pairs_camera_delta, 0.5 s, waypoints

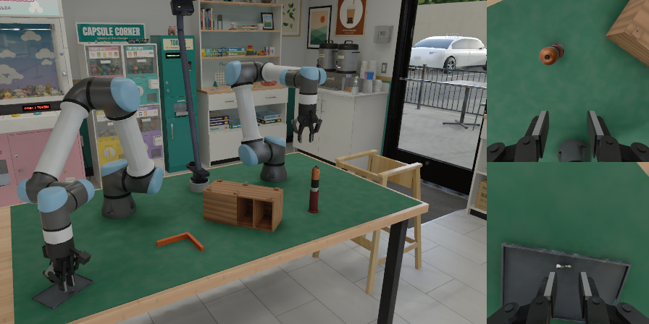R -536 362 1157, 0 95 31, -32 30 -90, 23. L 271 -108 1662, -1 95 31, -98 5 -18, 40. Camera 758, 0 -95 -32

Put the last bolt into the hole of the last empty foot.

R: position x=+5 y=+6 z=+5 rotation rx=-0.1 ry=+3.2 rz=+1.1 grip=+1
